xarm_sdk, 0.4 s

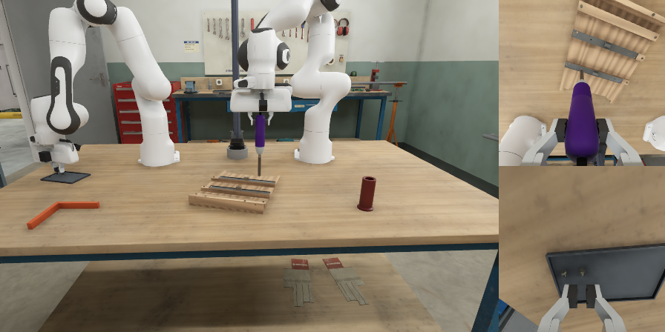R 226 -709 792, 1 0 -100, 37 93 0, 10. L 373 80 1000, 0 -1 -100, 0 -100 1, 33. Camera 1343 5 1186, -94 4 -33, 4 100 0
right.set_servo_cartesian([226.1, -709.4, 792.0, 179.9, 0.9, 158.0])
right.set_gripper_position(103)
left.set_servo_cartesian([372.8, 80.5, 1000.5, 179.5, 0.3, 0.0])
left.set_gripper_position(353)

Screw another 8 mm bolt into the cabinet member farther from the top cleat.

right.set_servo_cartesian([225.5, -708.7, 778.3, 180.3, 0.8, 159.0])
right.set_gripper_position(105)
left.set_servo_cartesian([373.8, 81.2, 991.0, 179.3, 0.3, 0.0])
left.set_gripper_position(1)
